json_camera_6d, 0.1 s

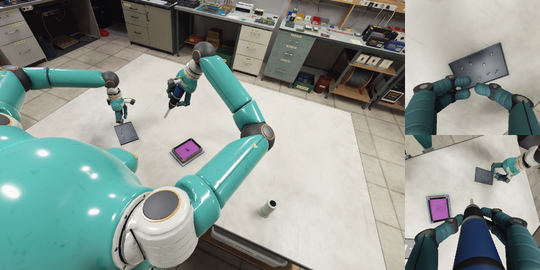R -109 -145 735, -48 43 77, -54 -83 12, 27, tips 0 -22 144, 12 22 146, -12 22 146. L -417 -79 949, -9 66 74, 9 75 -66, 5, tips 0 12 129, 12 -10 130, -12 -10 130. Base. Camera 1530, 8 -66 -74
{"right": {"position": [-0.109, -0.145, 0.735], "rotation": [-0.688, 0.357, -0.632, -0.544, -0.829, 0.125], "gripper": 0.027, "thumb": [0.000, -0.022, 0.144], "index": [0.012, 0.022, 0.146], "middle": [-0.012, 0.022, 0.146]}, "left": {"position": [-0.417, -0.079, 0.949], "rotation": [0.992, -0.008, 0.129, 0.092, 0.747, -0.658], "gripper": 0.005, "thumb": [0.000, 0.012, 0.129], "index": [0.012, -0.010, 0.130], "middle": [-0.012, -0.010, 0.130]}, "base": [0.000, 0.000, 0.000]}

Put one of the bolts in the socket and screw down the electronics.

{"right": {"position": [-0.108, -0.146, 0.734], "rotation": [-0.689, 0.357, -0.631, -0.545, -0.829, 0.126], "gripper": 0.012, "thumb": [0.000, 0.008, 0.130], "index": [0.012, -0.004, 0.136], "middle": [-0.012, -0.003, 0.136]}, "left": {"position": [-0.414, -0.074, 0.956], "rotation": [0.919, -0.234, 0.317, 0.385, 0.709, -0.591], "gripper": 0.005, "thumb": [0.000, 0.012, 0.129], "index": [0.012, -0.010, 0.130], "middle": [-0.012, -0.011, 0.130]}, "base": [0.000, 0.000, 0.000]}
